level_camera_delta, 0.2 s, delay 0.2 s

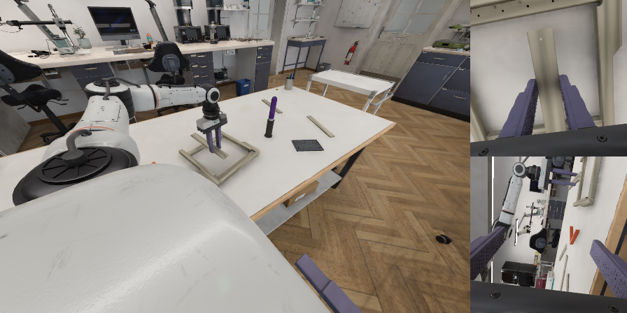R 112 366 70, -57 0 82, 0 100 0, 128. L -96 473 586, 0 100 0, -71 0 -71, 33. Base. Head 55 42. Camera 1305, 0 67 74, 100 0 0

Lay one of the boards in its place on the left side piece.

R500500500 L553500499501499499494 B500500500
